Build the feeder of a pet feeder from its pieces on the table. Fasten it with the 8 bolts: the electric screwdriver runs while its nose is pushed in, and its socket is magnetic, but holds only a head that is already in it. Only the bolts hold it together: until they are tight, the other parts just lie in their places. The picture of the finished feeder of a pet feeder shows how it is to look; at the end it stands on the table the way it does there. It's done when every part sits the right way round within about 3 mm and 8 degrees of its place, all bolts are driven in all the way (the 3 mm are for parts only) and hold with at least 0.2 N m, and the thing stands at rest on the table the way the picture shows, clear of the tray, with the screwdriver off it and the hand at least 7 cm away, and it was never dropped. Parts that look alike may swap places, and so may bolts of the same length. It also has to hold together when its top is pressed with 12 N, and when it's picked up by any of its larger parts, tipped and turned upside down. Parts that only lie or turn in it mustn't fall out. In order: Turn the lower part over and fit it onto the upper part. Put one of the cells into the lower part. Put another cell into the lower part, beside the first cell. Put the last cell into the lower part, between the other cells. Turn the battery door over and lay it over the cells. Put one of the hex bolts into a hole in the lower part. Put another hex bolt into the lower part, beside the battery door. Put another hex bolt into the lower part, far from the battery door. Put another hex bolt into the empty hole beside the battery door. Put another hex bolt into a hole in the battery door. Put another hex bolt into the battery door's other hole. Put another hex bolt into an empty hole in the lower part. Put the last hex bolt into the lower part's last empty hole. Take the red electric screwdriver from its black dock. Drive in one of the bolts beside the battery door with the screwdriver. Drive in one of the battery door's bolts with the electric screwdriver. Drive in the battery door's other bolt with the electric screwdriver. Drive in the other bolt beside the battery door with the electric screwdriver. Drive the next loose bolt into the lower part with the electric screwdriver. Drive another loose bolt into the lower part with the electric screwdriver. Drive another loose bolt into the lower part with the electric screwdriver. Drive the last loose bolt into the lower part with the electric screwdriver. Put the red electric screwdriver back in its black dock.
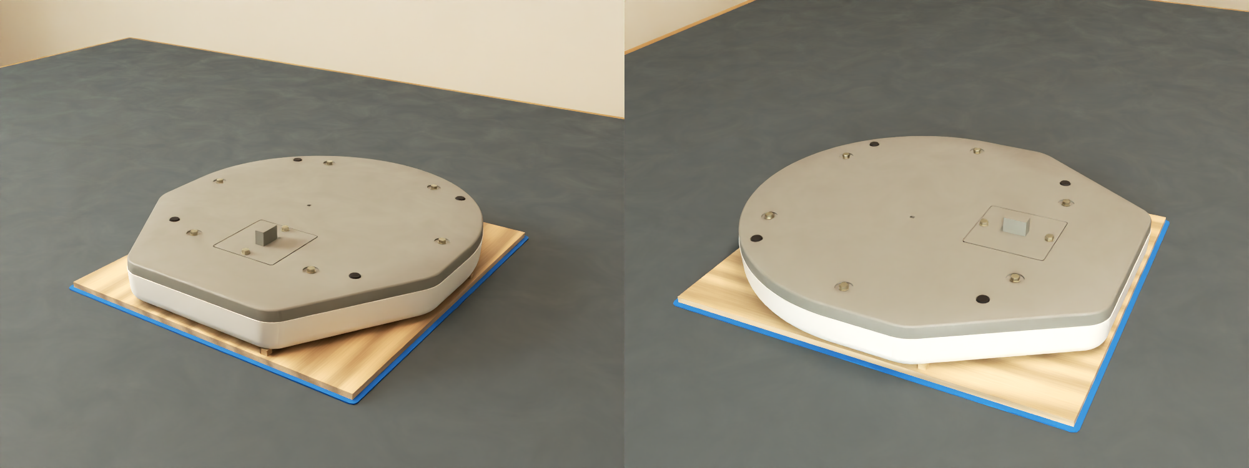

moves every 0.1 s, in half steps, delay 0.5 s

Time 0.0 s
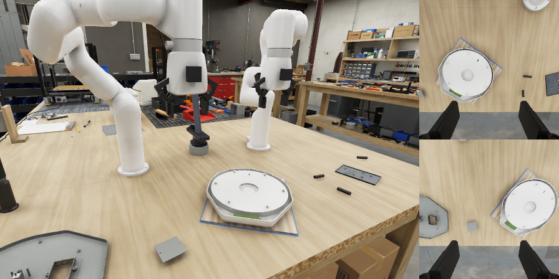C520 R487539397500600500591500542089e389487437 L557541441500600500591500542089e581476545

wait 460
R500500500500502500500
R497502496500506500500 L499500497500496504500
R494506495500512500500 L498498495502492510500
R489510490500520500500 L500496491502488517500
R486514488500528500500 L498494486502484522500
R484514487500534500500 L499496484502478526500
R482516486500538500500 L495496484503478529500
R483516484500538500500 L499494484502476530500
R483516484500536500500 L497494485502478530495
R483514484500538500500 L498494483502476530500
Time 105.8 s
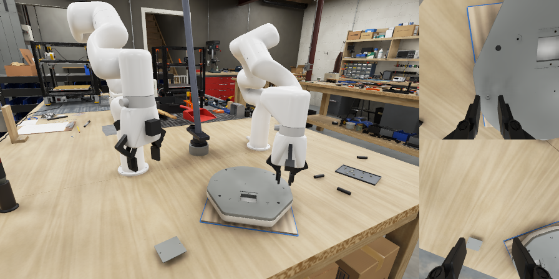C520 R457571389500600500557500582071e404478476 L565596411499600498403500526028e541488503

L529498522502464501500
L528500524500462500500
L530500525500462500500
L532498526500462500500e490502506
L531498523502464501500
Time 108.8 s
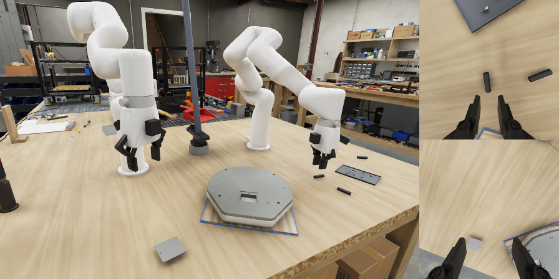C520 R457571389500600500557500582071e404478476 L613599448500600500524500403028e534493502

hold
hold
hold
hold
hold
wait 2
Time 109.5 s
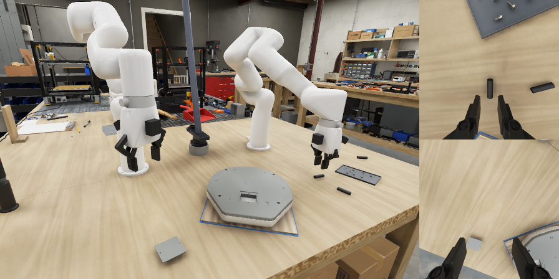C520 R457571389500600500557500582071e404478476 L615600450500600500533500406028e534493501

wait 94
L500502500
L500510500
L501520498
L501532498
L500540496
L499538497
L499532497
L498520499
L498512499
hold
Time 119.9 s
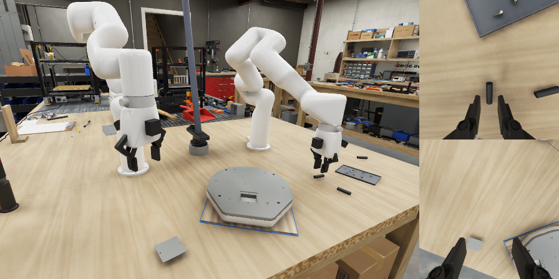C520 R457571389500600500557500582071e404478476 L615605450500600500533500406028e536494498

hold
L502500501500500500472
hold
L500500500
hold
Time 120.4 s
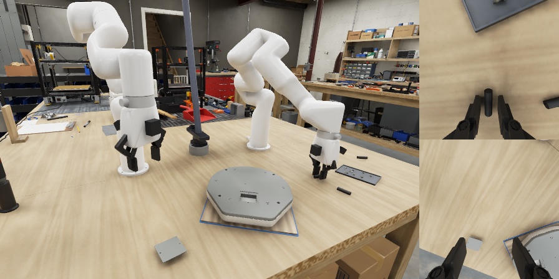C520 R457571389500600500557500582071e404478476 L615612449500600500533500406028e538495494

hold
hold
hold
hold
hold
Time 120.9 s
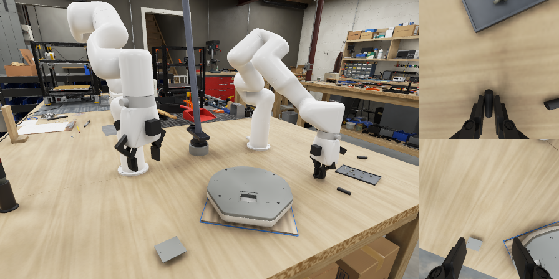C520 R457571389500600500557500582071e404478476 L615612449500600500533500406013e538495494

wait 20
L500496500
L500488500
L499476497
L495462493500502500500
L488452480500504500500e482496522
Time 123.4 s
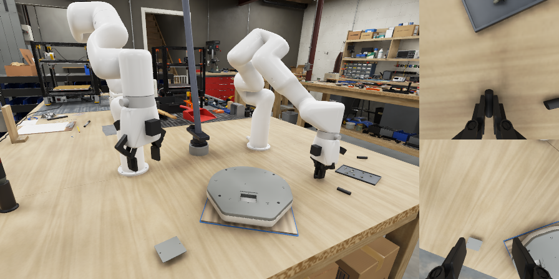C520 R457571389500600500557500582071e404478476 L615612449500600500533500406012e538495494

L477450463502506501500
L464460443502508501500
L457470428500510500500
L449482421500512500500
L445488419500512500500
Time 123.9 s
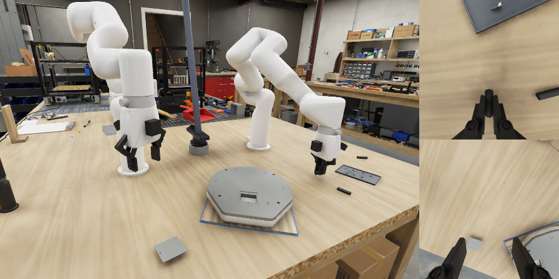C520 R457571389500600500557500582071e404478476 L614606448500600499532499405012e537494497

L441494424502512501500
L434496424500512500500
L428498431500512500500e485520490
L428500435497512501500
L423502439499514502500
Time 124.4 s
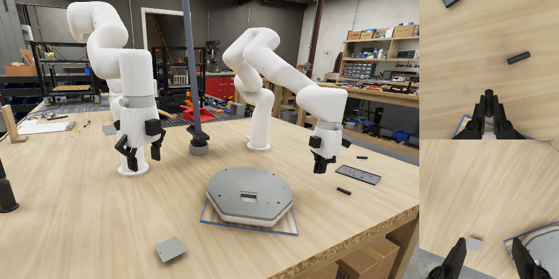C520 R457571389500600500557500582071e404478476 L604597431500600500524500403012e533495499

L421502445500514500500
L414500453500514500500e480518499
L413500459500514500500
L411498467499514502500
L408496472499514502500
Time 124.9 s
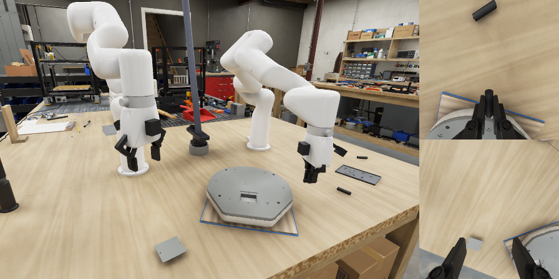C520 R457571389500600500557500582071e404478476 L586597413500600500513500401012e530499496

L410494482500516500500e479508514
L406492489500518500500
L403492496500518500500
L414492500500516500500
L427498505500516500500
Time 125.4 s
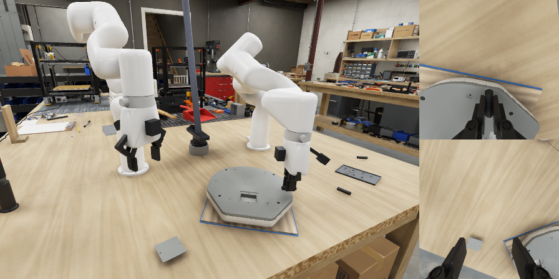C520 R457571389500600500557500582071e404478476 L564596402500600500500500400012e526503496

L444506507500512500500
L466512505500508500500
L485514503
L496510500
L500506500
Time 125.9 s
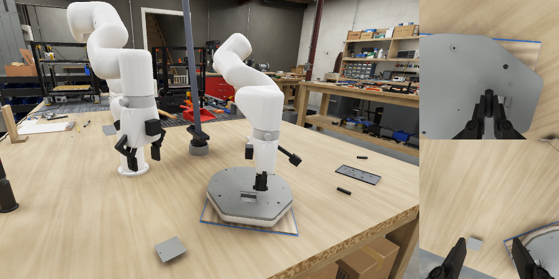C520 R457571389500600500557500582071e404478476 L540595400500600500485500401012e522504500

hold
hold
hold
hold
hold
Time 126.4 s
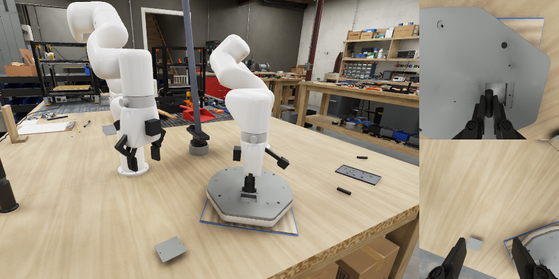C520 R457571389500600500557500582071e404478476 L534597401500600500480500402012e520505502

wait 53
L500504500e493506501
L500508500
L500512500
L501514498
L500514500
L499512502
L499508502
L499506502
L498502499
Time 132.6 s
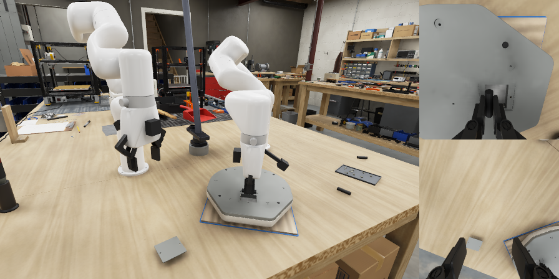C520 R457571389500600500557500582071e404478476 L534599401500600500480500402012e519506501

hold
hold
hold
hold
hold
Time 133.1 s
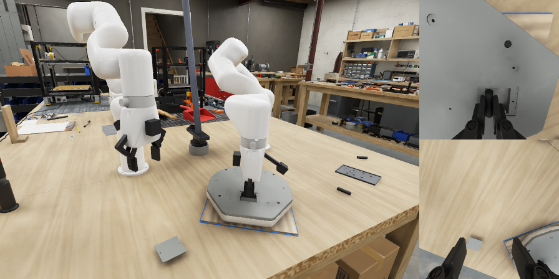C520 R457571389500600500557500582071e404478476 L534602401500600500480500402012e519507501

hold
L500500500499500502514
L500500500499500502505
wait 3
L501500503
hold
hold
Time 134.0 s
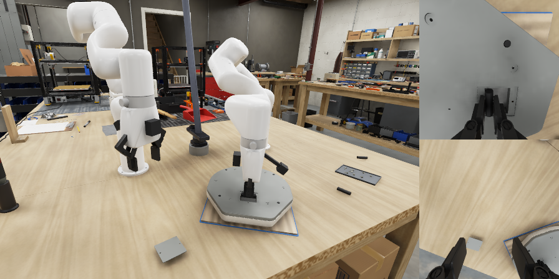C520 R457571389500600500557500582071e404478476 L533602401499600499480499402016e519507501

hold
hold
hold
hold
hold
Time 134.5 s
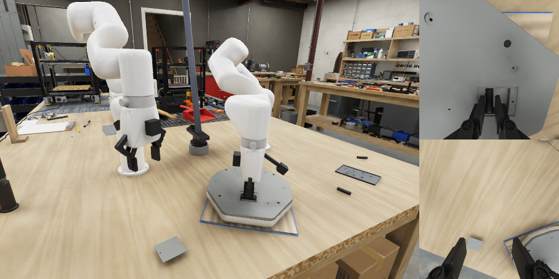C520 R457571389500600500557500582071e404478476 L533602401499600500480499402016e519507501

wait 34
L500498500
L500492500
L503482499
L507468499
L517466502500504500500
L535472507500508500500
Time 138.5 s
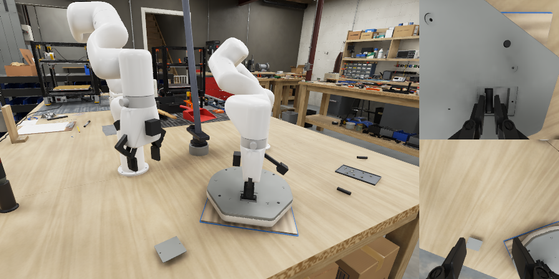C520 R457571389500600500557500582071e404478476 L533602401499600500480499402017e519507501

L560484516501514498500
L580494519501518498500e517482502
L590504522500520500511
L599508523500522500500
L599508523500522500500
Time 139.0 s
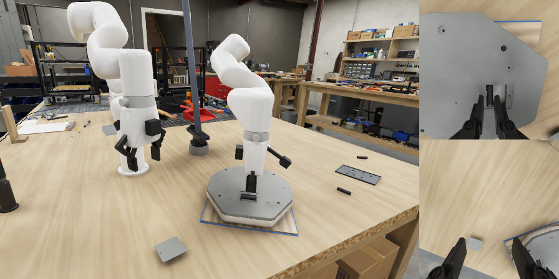C520 R457571389500600500557500582071e404478476 L536596401499600499478499402017e521504502

L596510523500522500500e527486487
L601508523500522500500
L604502525500522500500
L601496523500522500500e532486485
L600500525500522500500
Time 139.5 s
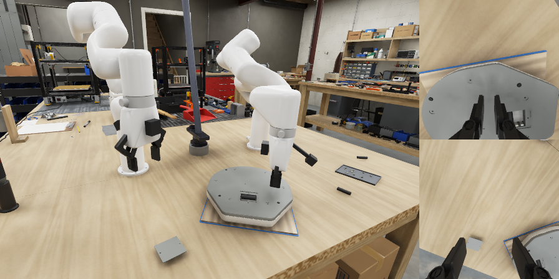C520 R457571389500600500557500582071e404478476 L558595406500600500462500408019e526499502

L601500523501522498500
L597502522501522498500
L597502522498524499500
L602504524498522499500e541498474
L596508523500520500500
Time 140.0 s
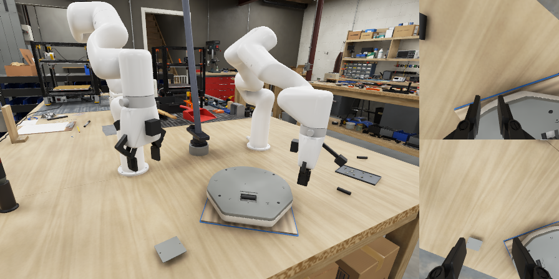C520 R457571389500600500557500582071e404478476 L584596413499600500443500418028e535494498

L591514521500520500500
L577514518500516500500
L553514512498512499500
L529510506498508499500
hold
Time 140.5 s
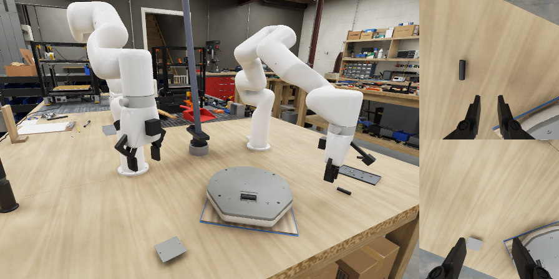C520 R457571389500600500557500582071e404478476 L611597419500600500428500431028e546492493

hold
L498500499
hold
hold
hold
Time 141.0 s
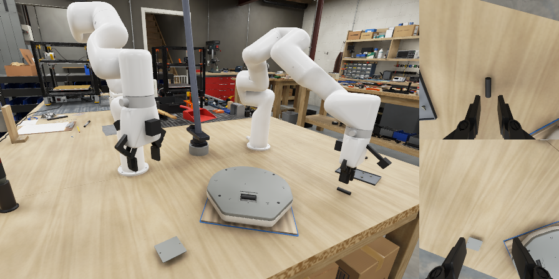C520 R457571389500600500557500582071e404478476 L626600423500600500420499440028e554494487

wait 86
L500502500
L500510500
L500522500
L500534500e497518480
L500540500
L496538498
L501530498
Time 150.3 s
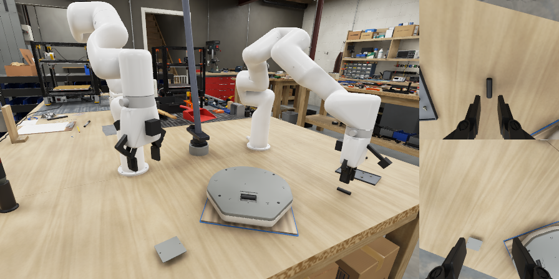C520 R457571389500600500557500582071e404478476 L625600422500600500420500440028e554494487

L501520498
L500512500
L500506500
L502502501
hold
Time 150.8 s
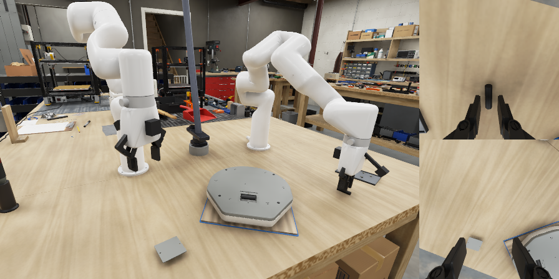C520 R457571389500600500557500582071e404478476 L625609422500600500420500440028e554497483

L500498500500500500472
hold
hold
hold
hold
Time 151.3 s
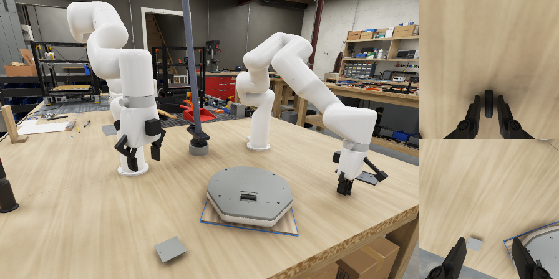C520 R457571389500600500557500582071e404478476 L625612422500600500420500440028e555499481

hold
hold
hold
hold
hold
hold
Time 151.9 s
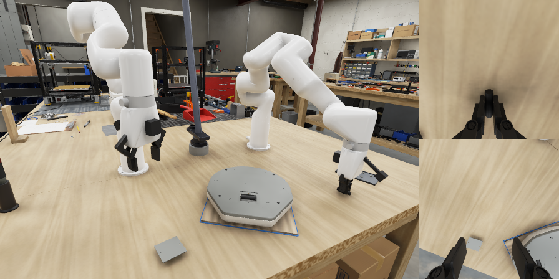C520 R457571389500600500557500582071e404478476 L625612422500600500420500440013e555499481

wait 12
L500496500
L500488500
L497474496
L495462493502498501500
L484452483502496501500
L470448466500492500500
L454454449501488498500e474502507
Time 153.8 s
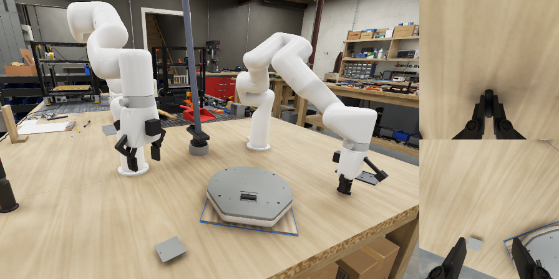C520 R457571389500600500557500582071e404478476 L625611422500600500420500440012e555499481

L440466437503486499500
L433482433502484501500
L429492433500482500500
L420498433500482500500e471528487
L417500438500482500500
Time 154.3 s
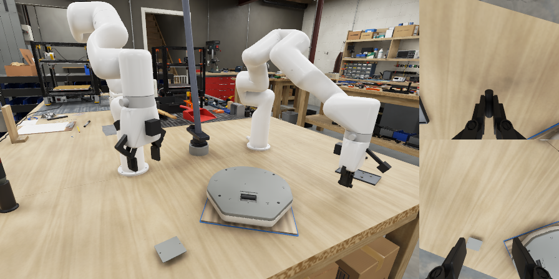C520 R457571389500600500557500582071e404478476 L622601419500600500422499437012e553495485

L417502447499482502500
L412500449497482501500
L408500456500482500500e469522499
L406502464500482500500
L405500475500482500500
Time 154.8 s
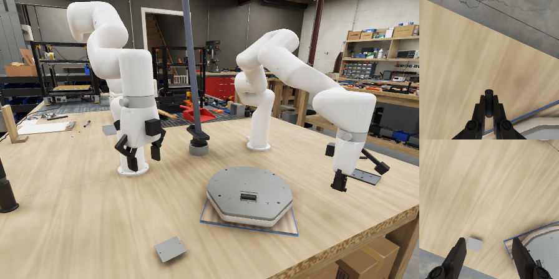C520 R457571389500600500557500582071e404478476 L604596401500600500433501426012e546500483

L402498485500480500500
L400496493500482500500e462508521
L404496502500480500500
L405494509500480500500
L405492513500480500500
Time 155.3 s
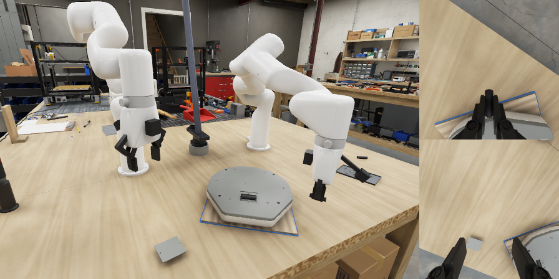C520 R457571389500600500557500582071e404478476 L581597389500600500446500416012e539506482

L403494521499480502500
L410498525500480500500e465502536
L424502524500482500500
L441510521502486501500
L467512512500490500500
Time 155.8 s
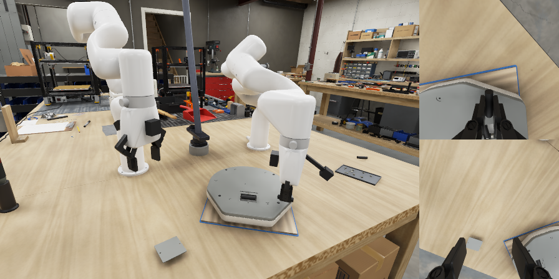C520 R457571389500600500557500582071e404478476 L556596388500600500462500407012e530507488

L486514506
L492512503
hold
hold
hold
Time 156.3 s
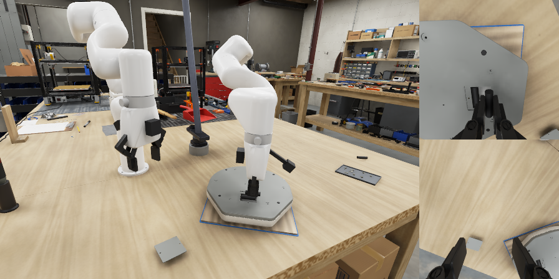C520 R457571389500600500557500582071e404478476 L534596393500600500478500402012e522507496

hold
hold
hold
hold
hold
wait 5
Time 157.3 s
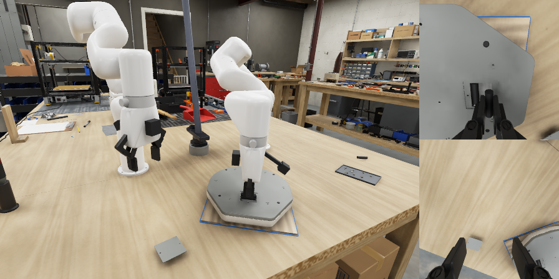C520 R457571389500600500557500582071e404478476 L532598394500600500480500402012e521508496

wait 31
L500502500
L502506501
L502510501
L503514499500498500500
L501514498
L500512500
L500508500
L499506502
hold
hold
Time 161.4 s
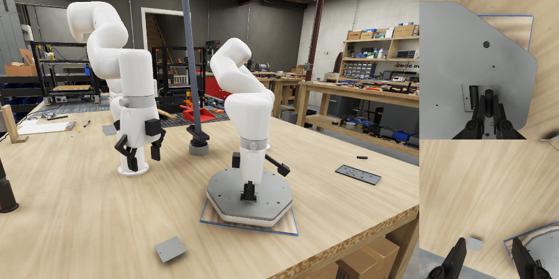C520 R457571389500600500557500582071e404478476 L532600394500600500481500402012e521509496

L500500500
hold
hold
hold
hold
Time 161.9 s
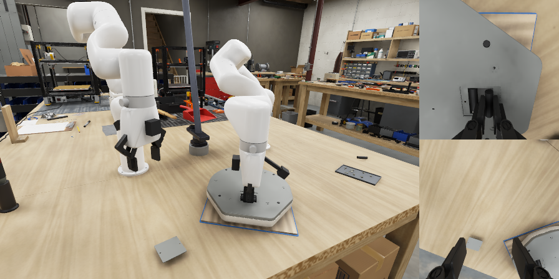C520 R457571389500600500557500582071e404478476 L532602394500600500481500402012e521509495

hold
L500500500500500500515
L500500500500500500505
hold
hold
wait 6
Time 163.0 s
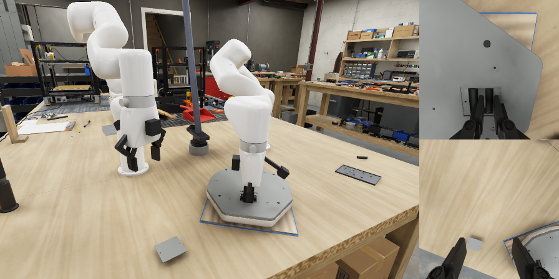C520 R457571389500600500557500582071e404478476 L532602394500600500481500402017e521509495

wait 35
L500498500
L501492498
L501484498
L504470500
L513466509
L533470519e504480518
L554480535
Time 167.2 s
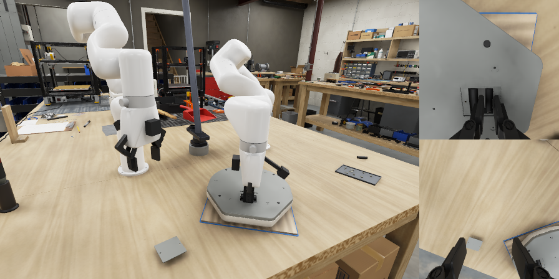C520 R457571389500600500557500582071e404478476 L532602394500600500481500402017e521509495

L571490546
L584498555500498500500
L589506563e515468528
L585506563
L586506561
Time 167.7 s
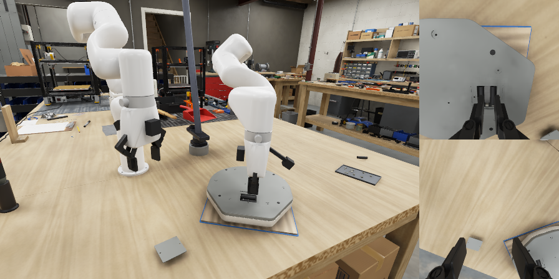C520 R457571389500600500557500582071e404478476 L537595397500600499481499402017e522506498

L592504557501498498511
L592504557e519480512
L592502557
L592502557500498500500
L600502559
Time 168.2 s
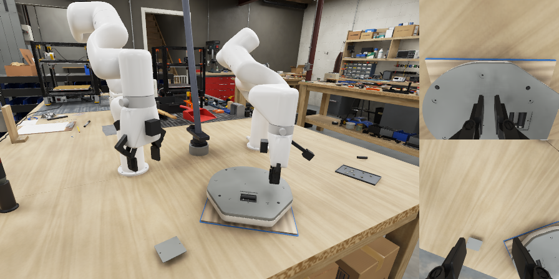C520 R457571389500600500557500582071e404478476 L558595412500600499482499402017e526497506

L591502559e521486502
L592500562501498498500
L588502560
L593504560500498500500
L590506561502498501500
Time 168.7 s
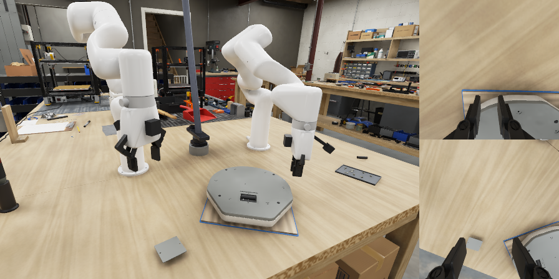C520 R457571389500600500557500582071e404478476 L583595427500600499483499401028e532490509

L591504559
L591500559
L593498560500498500500
L591500559
L591502559
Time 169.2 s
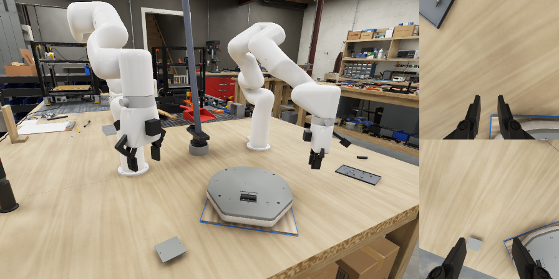C520 R457571389500600500557500582071e404478476 L606596443500600500484500401028e539486509

L588502555499498497500
L588500553
L589500558501498498500
L591498559
L591498559500498500500
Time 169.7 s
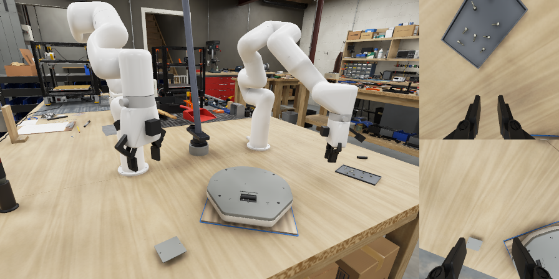C520 R457571389500600500557500582071e404478476 L630597459499600500485500401028e551483506

L589500558
L592500557
L590502556e556522466
L595506556501498498500
L591512555
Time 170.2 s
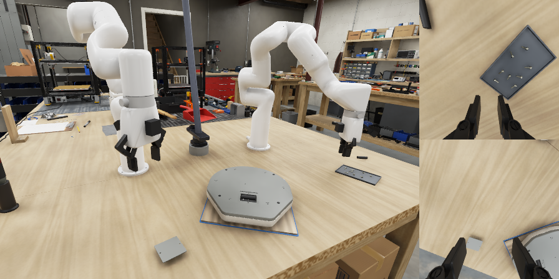C520 R457571389500600500557500582071e404478476 L653597474500600500486500401028e566481503

L583516553498498499500
L572516547498498499500
L549512532
L529506518
L512502511
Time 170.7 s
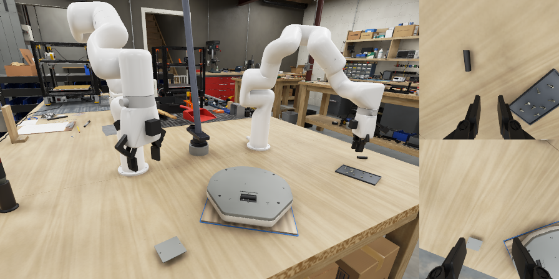C520 R457571389500600500557500582071e404478476 L677598489499600501487501401028e583486496

L505500503
hold
hold
hold
hold
